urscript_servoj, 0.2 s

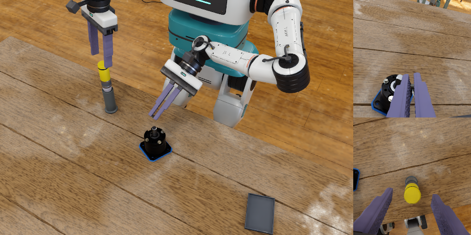R joints 101 44 -79 113 98 -104 91, 424 -188 240, 11 -4 -99, -37 -93 0, 70. L joints 86 28 -110 134 15 -85 -52, 466 30 130, 81 -22 -55, -1 -93 36, 8. Torso joints 308. Base. Camera 1085 457 945, -58 -33 -74, -49 87 0
servoj([1.7620, 0.7766, -1.3848, 1.9650, 1.7032, -1.8128, 1.5843]) # right
rq_move(115) # right
servoj([1.5030, 0.4848, -1.9244, 2.3326, 0.2573, -1.4869, -0.9043]) # left
rq_move(239) # left
set_torso([0.308])
set_base([0.000, 0.000, 0.0000])

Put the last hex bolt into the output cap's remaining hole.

servoj([1.7546, 0.7809, -1.3939, 1.9710, 1.6930, -1.7993, 1.5839]) # right
servoj([1.4828, 0.2957, -2.0721, 2.2535, 0.1058, -1.5790, -1.0259]) # left
rq_move(244) # left
set_torso([0.314])
set_base([0.000, 0.000, 0.0005])
